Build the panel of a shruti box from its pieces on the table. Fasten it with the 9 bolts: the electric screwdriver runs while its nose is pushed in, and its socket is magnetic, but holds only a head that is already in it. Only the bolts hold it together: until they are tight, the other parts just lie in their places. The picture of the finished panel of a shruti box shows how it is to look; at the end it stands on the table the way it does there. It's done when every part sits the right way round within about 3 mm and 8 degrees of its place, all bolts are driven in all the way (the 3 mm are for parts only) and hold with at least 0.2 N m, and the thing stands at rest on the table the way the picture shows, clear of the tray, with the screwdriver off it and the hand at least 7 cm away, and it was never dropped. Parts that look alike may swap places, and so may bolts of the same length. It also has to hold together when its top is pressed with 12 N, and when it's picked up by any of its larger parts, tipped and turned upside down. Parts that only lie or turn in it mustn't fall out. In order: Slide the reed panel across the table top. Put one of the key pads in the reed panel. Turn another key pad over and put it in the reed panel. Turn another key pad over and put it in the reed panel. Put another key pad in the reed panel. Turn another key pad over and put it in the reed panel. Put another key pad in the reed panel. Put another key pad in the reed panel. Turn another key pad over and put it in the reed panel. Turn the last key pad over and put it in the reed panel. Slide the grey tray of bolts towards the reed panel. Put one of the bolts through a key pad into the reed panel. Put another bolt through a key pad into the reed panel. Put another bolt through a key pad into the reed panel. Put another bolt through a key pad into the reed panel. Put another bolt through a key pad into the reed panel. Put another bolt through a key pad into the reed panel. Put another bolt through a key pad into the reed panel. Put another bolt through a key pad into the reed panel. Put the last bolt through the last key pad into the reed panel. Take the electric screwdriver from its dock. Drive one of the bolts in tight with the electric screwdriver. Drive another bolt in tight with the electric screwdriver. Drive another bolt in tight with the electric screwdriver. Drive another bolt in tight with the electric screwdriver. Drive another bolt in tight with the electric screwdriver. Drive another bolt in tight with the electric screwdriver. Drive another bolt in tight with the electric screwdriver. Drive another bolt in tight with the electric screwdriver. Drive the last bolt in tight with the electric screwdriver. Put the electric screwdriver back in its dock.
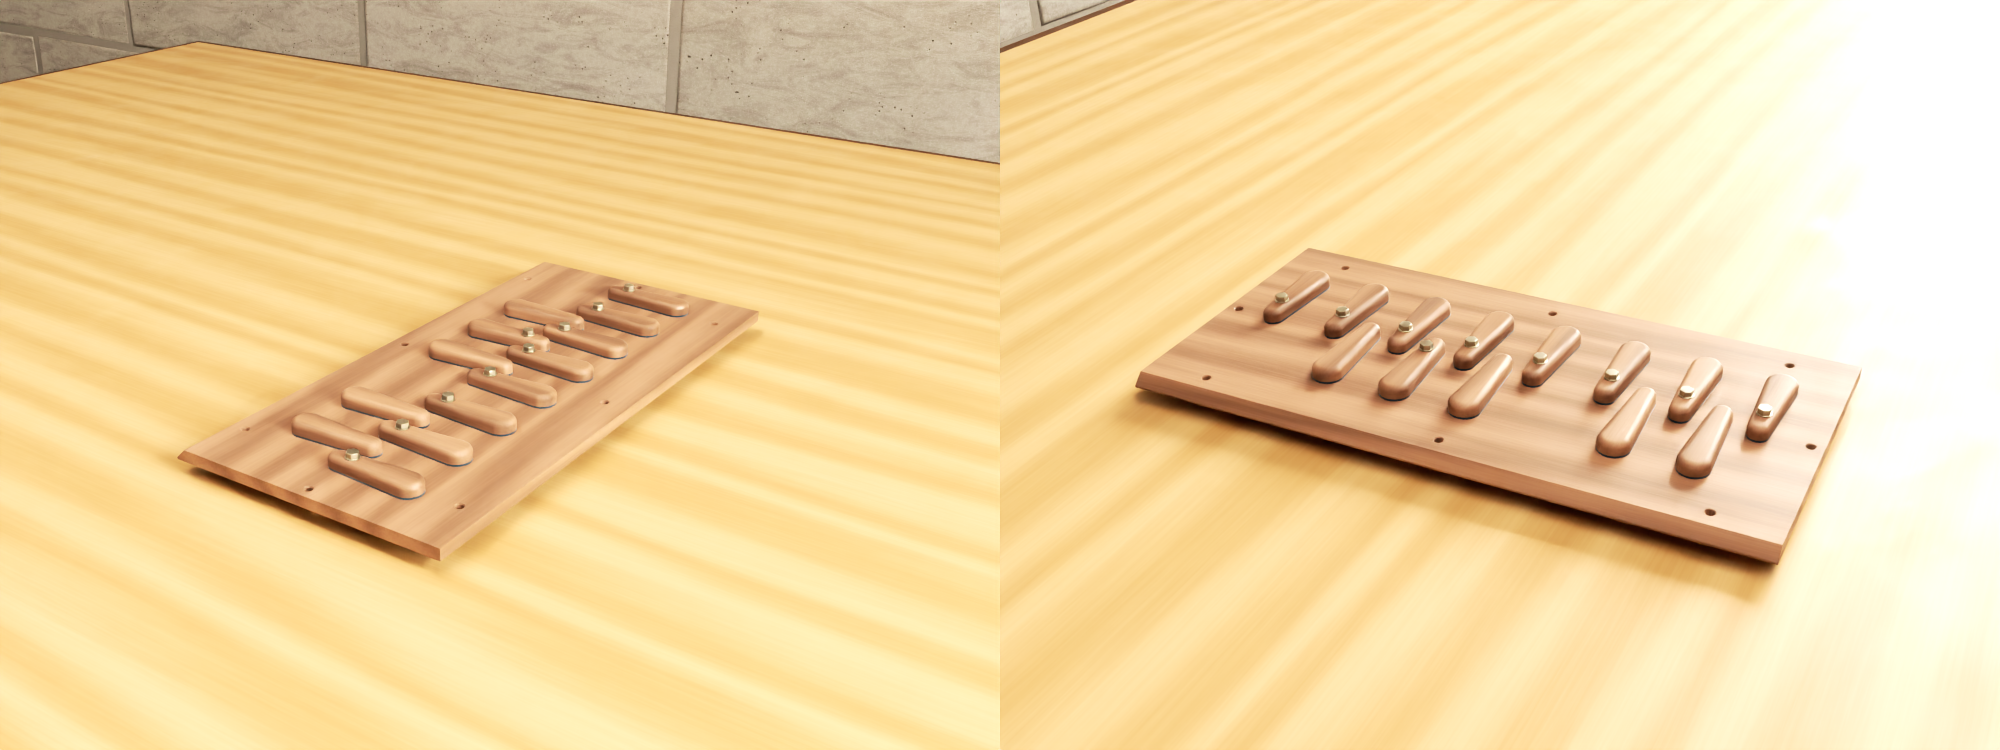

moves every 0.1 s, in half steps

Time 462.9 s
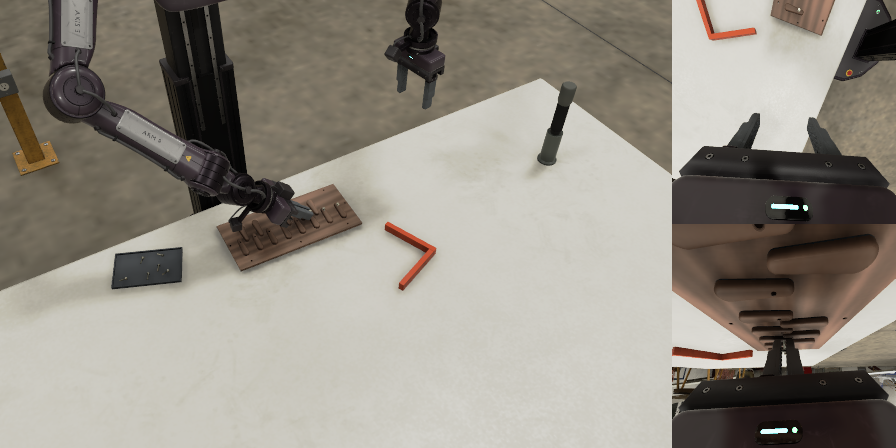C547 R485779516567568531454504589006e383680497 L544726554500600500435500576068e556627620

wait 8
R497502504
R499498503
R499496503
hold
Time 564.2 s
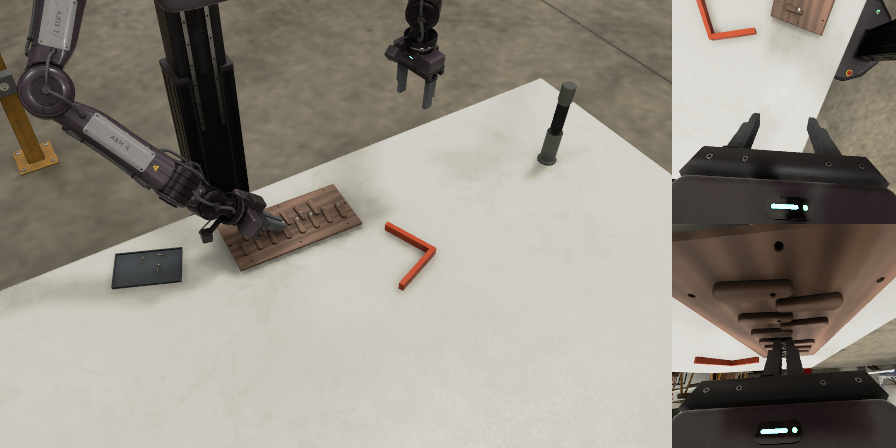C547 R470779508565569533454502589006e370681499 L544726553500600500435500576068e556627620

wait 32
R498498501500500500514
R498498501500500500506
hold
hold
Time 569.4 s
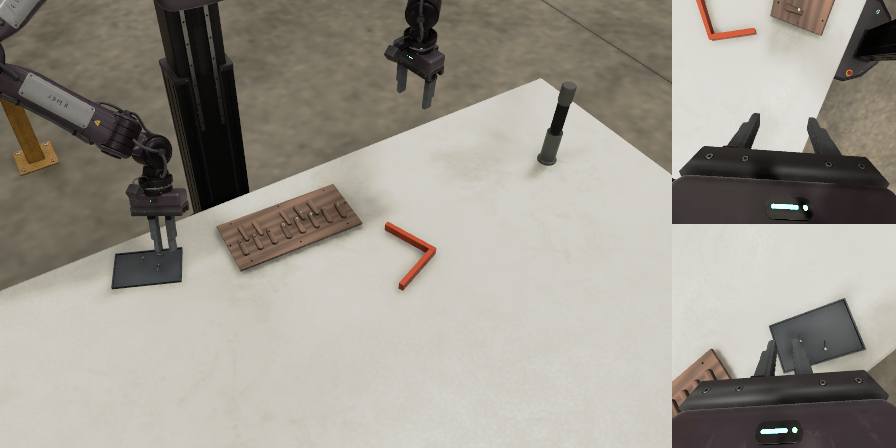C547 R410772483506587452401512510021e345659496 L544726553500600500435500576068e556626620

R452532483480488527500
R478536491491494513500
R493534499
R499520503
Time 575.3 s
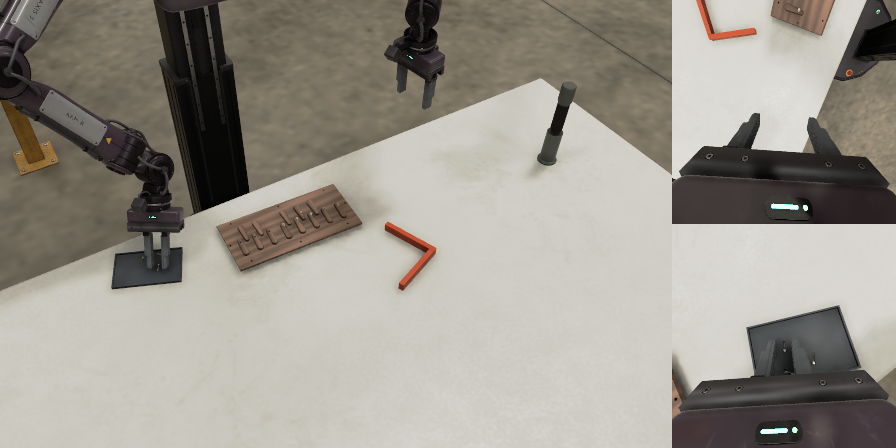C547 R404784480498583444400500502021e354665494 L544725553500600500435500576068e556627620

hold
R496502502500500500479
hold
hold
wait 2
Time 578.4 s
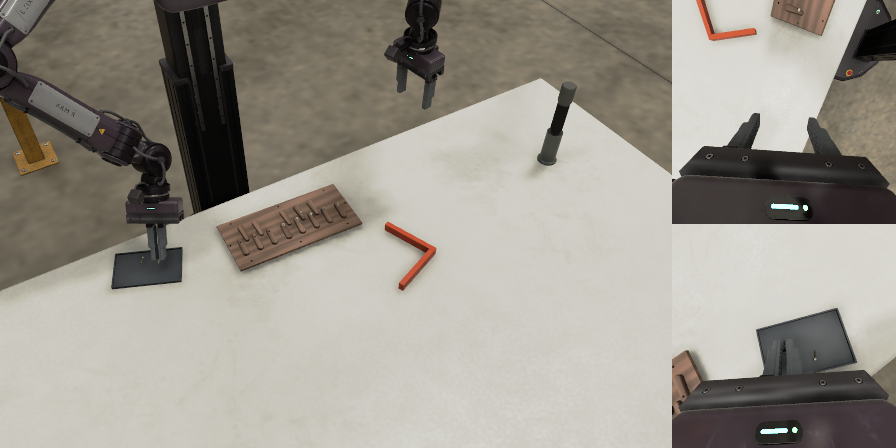C547 R406775481502585447400506505006e348660494 L544725553500600500435500576068e556627620

R587476533537528444500
R604494541552536437500e492500506
R611498546563538436500
R612498548568538443500
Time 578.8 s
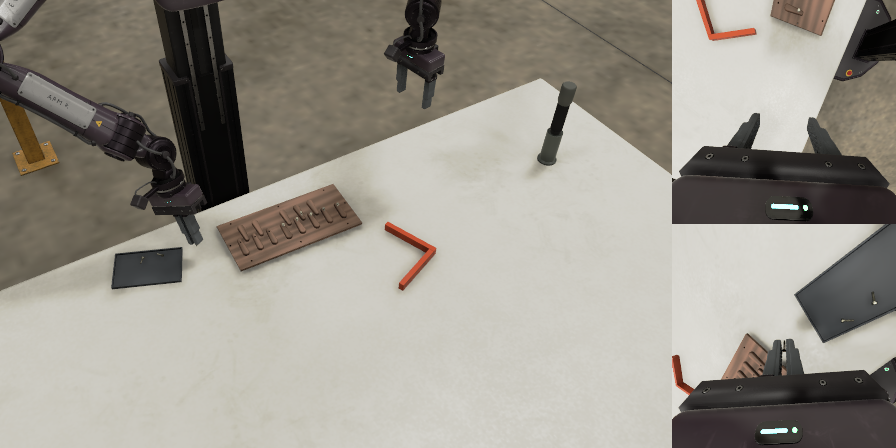C547 R428772490532591476417540539006e345660496 L544725553500600500435500576068e556626620

R610496549574538451500
R609492547578536458500e542532491
R608492548581532465500
R592498540571524472500
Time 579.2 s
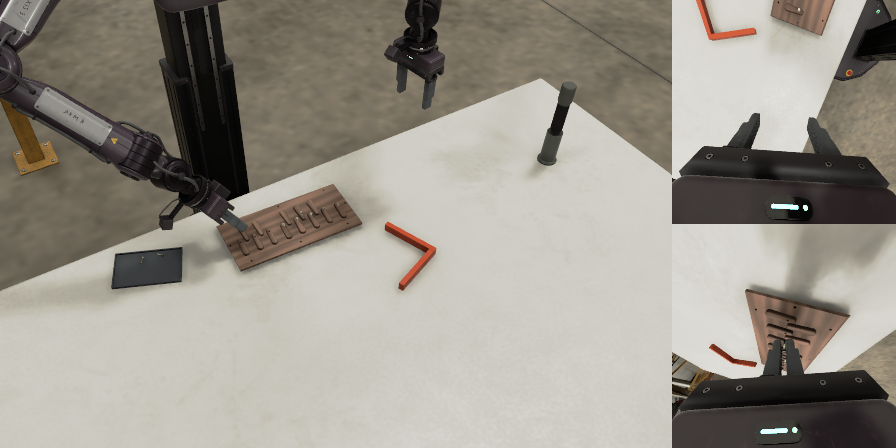C547 R453771500559579514445527579006e353667495 L544726553500600500435500576068e556627620

R563510530552516484500
R535522517531510491500
R512530507
R504524503
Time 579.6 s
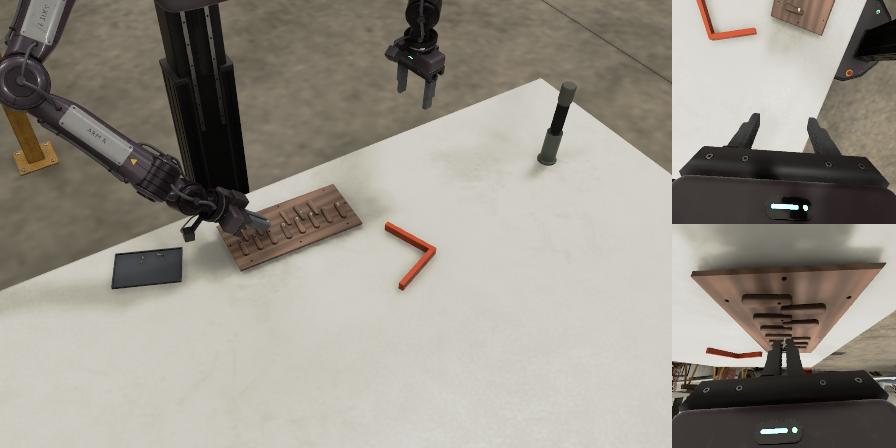C547 R462775504567569528454508588006e361675497 L544726553500600500435500576068e556627620

hold
hold
hold
hold
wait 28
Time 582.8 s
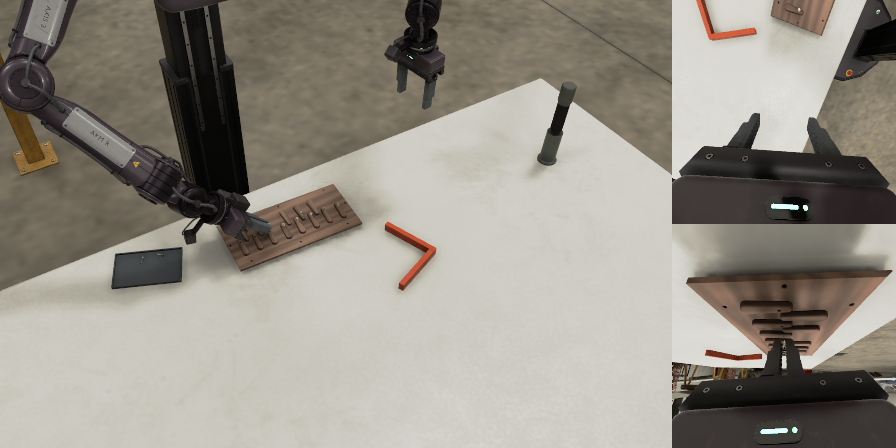C547 R462777504567569528454509588006e362676497 L544726553500600500435500576068e556627620

R498502501502500499500
R497504499504500500500
R498506501504500500500
R500504500
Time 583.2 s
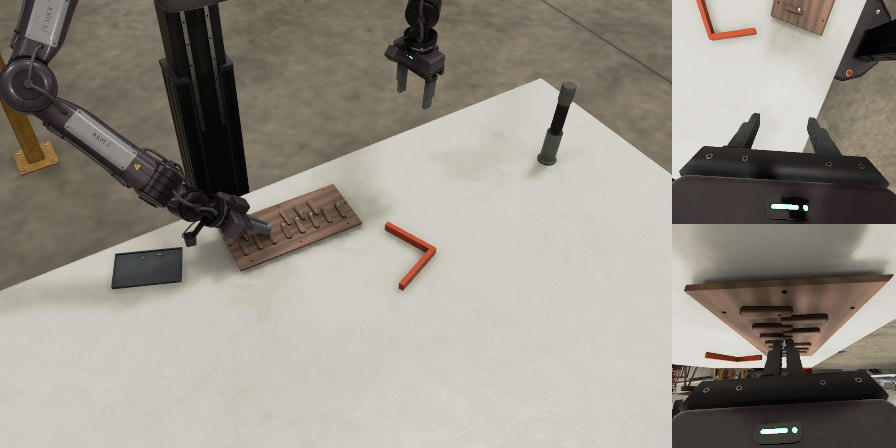C547 R462778504567568530454506589006e363676497 L544726553500600500435500576068e556627620

R498502501
R498500501
R498502501
hold
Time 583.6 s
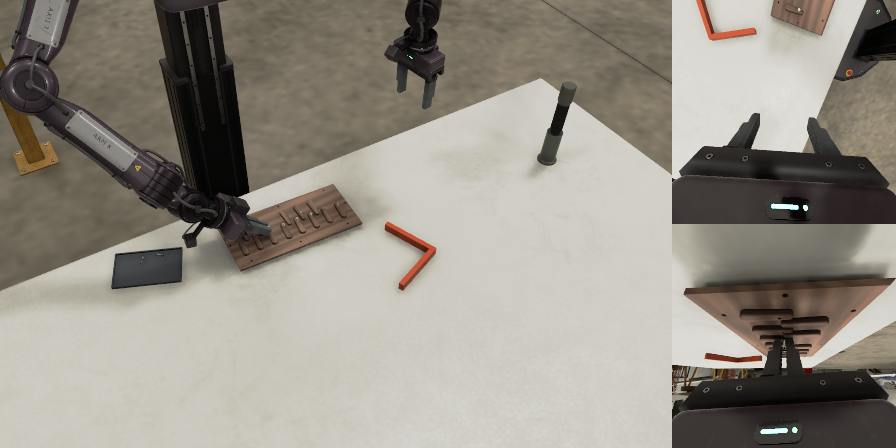C547 R462779504567568530454506589006e364677498 L544726553500600500435500576068e556627620

hold
R500502500
hold
R498502501
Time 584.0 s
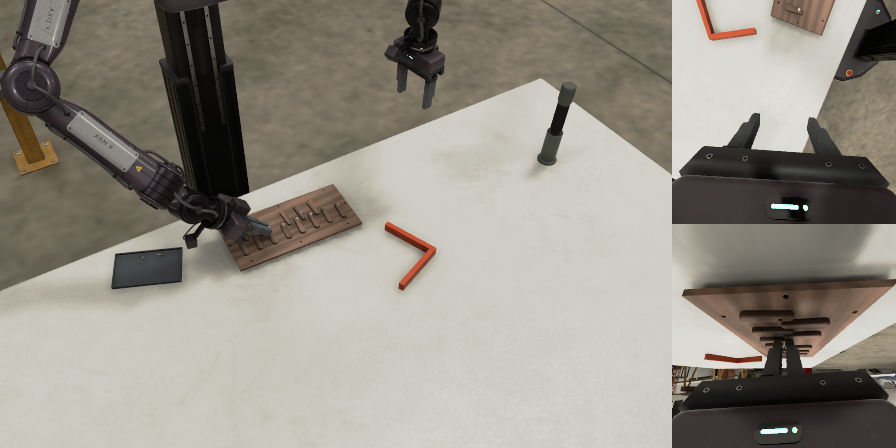C547 R462779504567568530454506589006e364677498 L544726553500600500435500576068e556627620

hold
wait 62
R498498501500500500515
R498498501500500500506
hold
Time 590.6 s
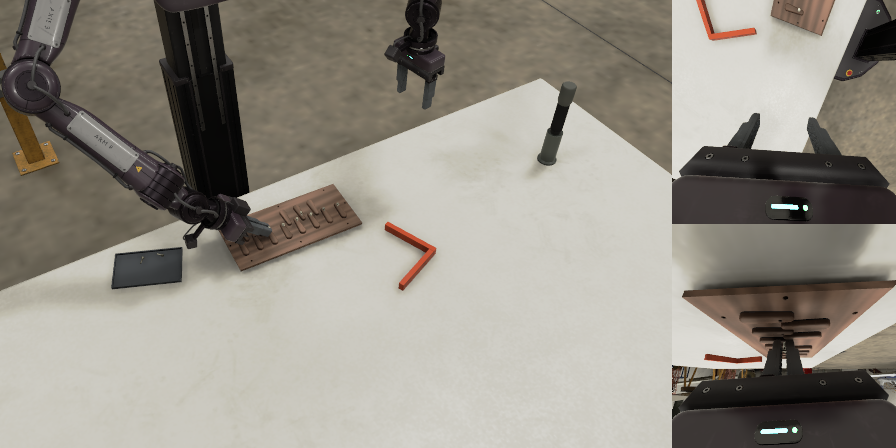C547 R462779504567568530454506589006e364677498 L544726553500600500435500576068e556627620

hold
R498496501
R498484501
R496470500498500501509
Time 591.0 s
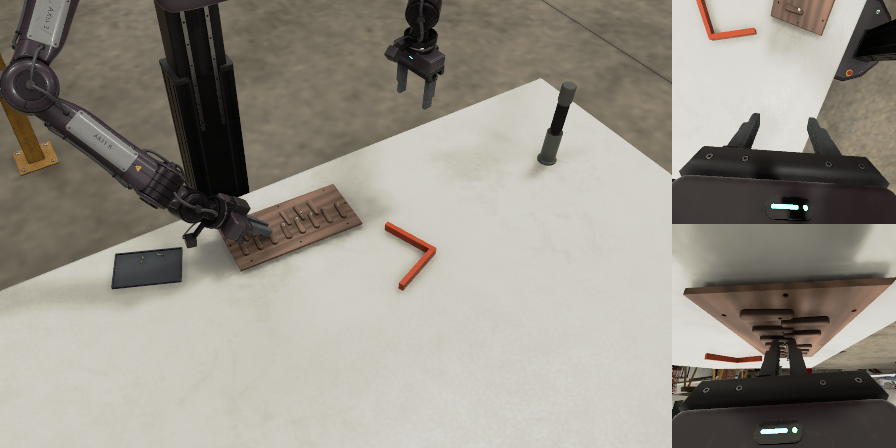C547 R462778504567568530454506589012e363676497 L544726553500600500435500576068e556627620

R481452498488496503500
R458446491475494508500
R427468482457488516500
R402496476441482526500e451450495
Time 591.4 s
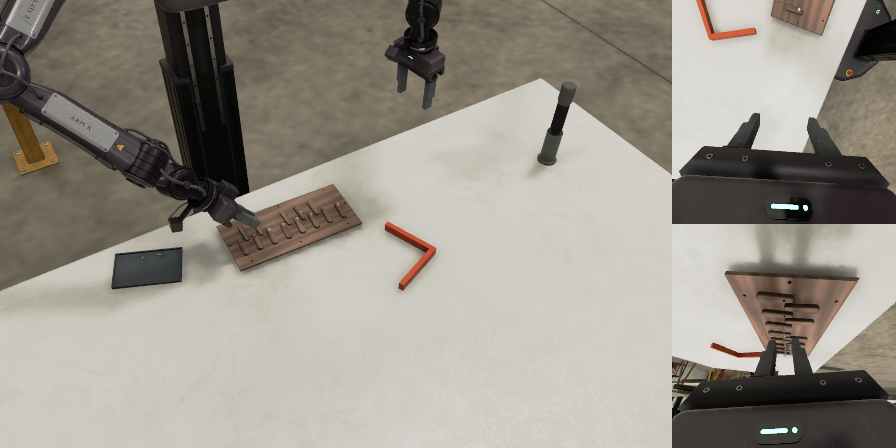C547 R453769501560578519448520583021e353667496 L544726553499600500435500576068e556627620

R393506472438478532500
R391508473440476536500
R389510472441474539500
R389510472444472545500
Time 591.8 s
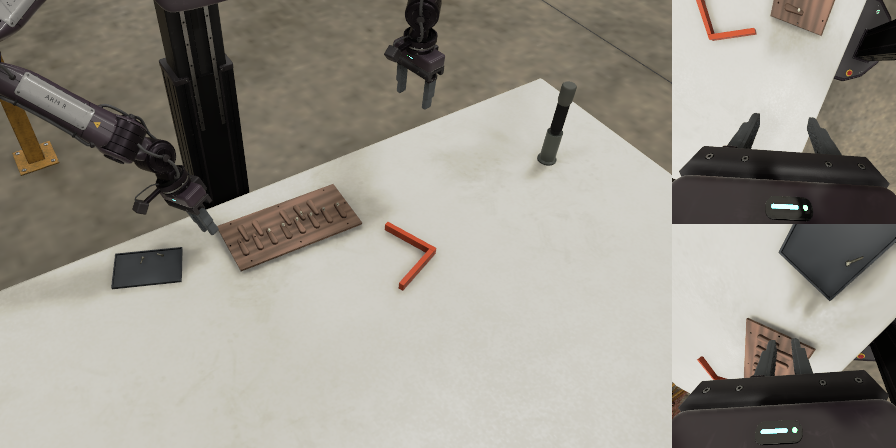C547 R429771495536592487427537558021e343659497 L544726553500600500435500576068e556627620

R387506472448472549500
R387504472452474552500e494492501
R389506473458474556500
R397508476463476556500
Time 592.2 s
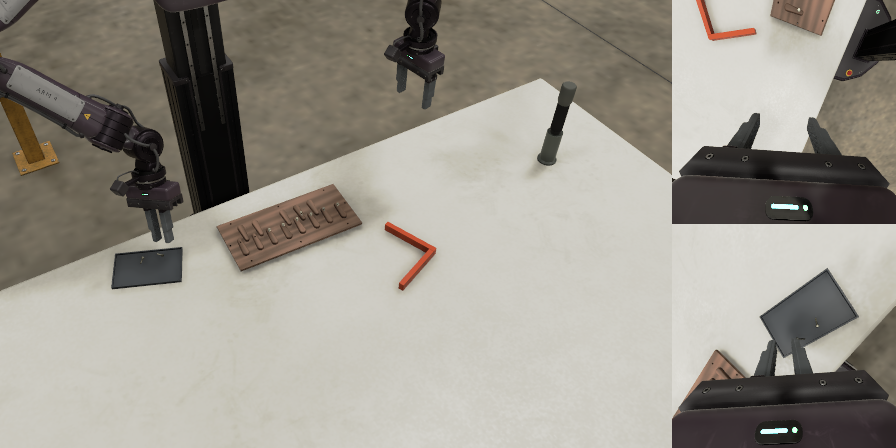C547 R405772488505590458406519528021e341657498 L544725554500600500435500576068e556627620

R421520485474482543500
R453534490484490526500
R478538495491496513500
R492532502
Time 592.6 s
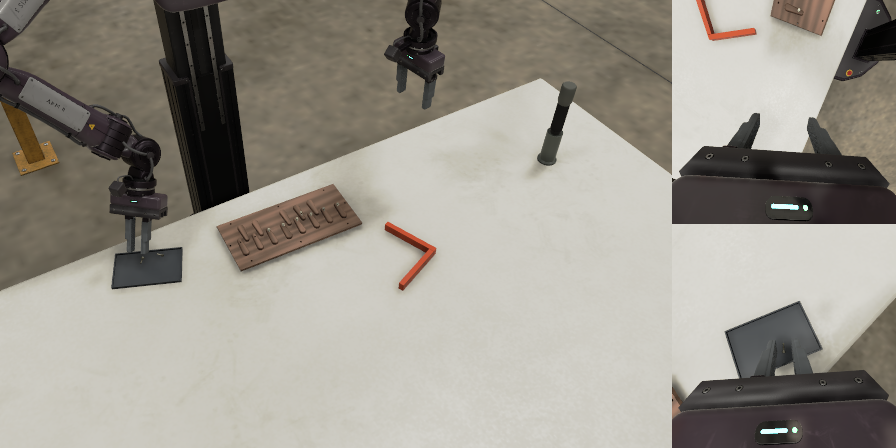C547 R393777486490583445402500518021e346661496 L544725553500600500435500576068e556627620

R497518504
R499506503
hold
hold
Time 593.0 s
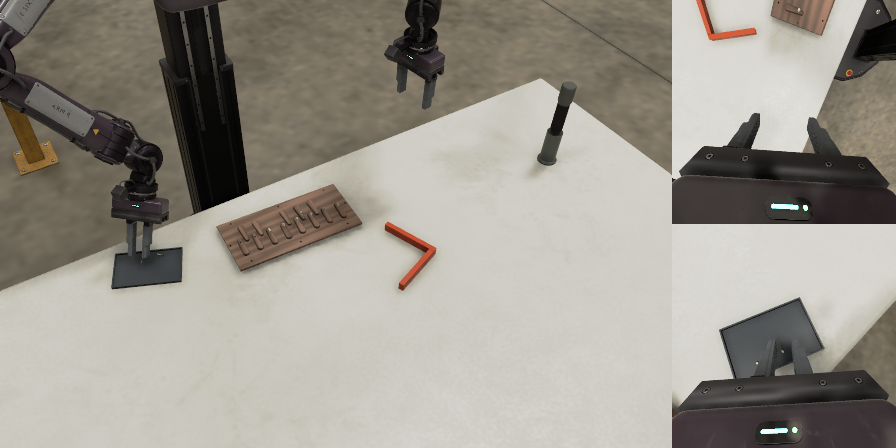C547 R393780486489583445402499518021e348663496 L544725553500600500435500576068e556627620

hold
hold
hold
hold
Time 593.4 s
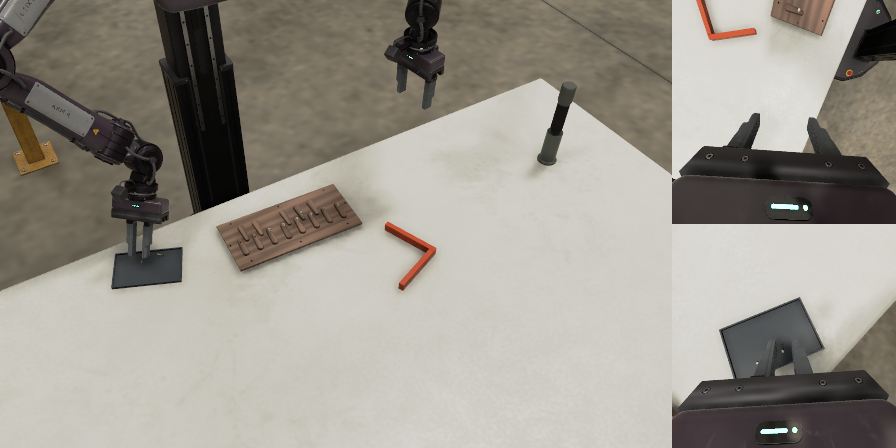C547 R393780486489583445402500518021e348663496 L544725553500600500435500576068e556627620

hold
hold
hold
hold
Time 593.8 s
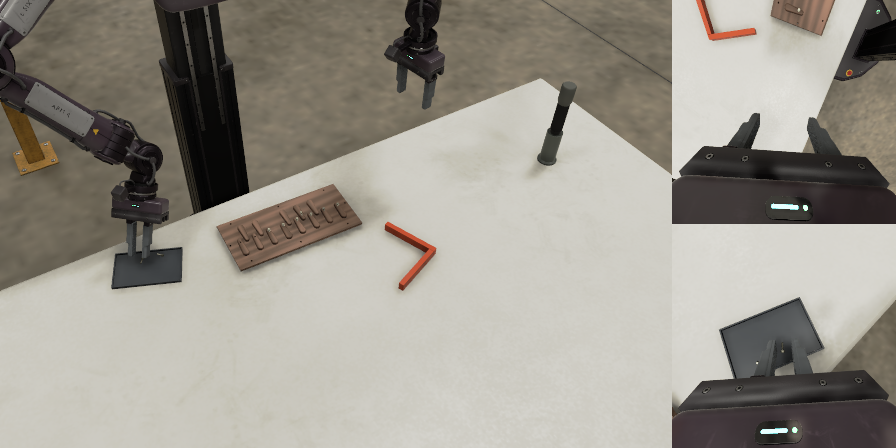C547 R393780486489583445402500518021e348663496 L544725553500600500435500576068e556627620

hold
hold
hold
hold
